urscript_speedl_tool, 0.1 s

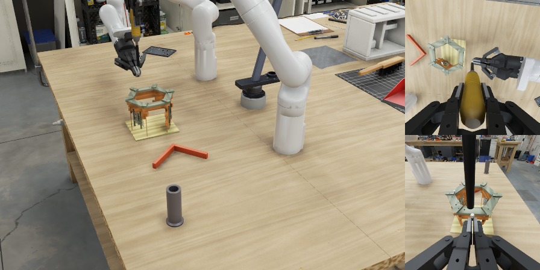R -248 658 1570, 41 41 -82, -89 0 -45, 1. L -234 455 1549, 0 100 1, -49 -1 87, 30. Camera 827, 0 51 86, 100 0 0

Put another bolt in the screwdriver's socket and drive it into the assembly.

speedl(in_tool([0.000, 0.000, 0.000, 0.00, 0.00, 0.00]), a=5) # right
rq_move(255) # right
speedl(in_tool([0.009, 0.005, 0.034, 0.00, 0.01, -0.84]), a=5) # left
rq_move(255) # left
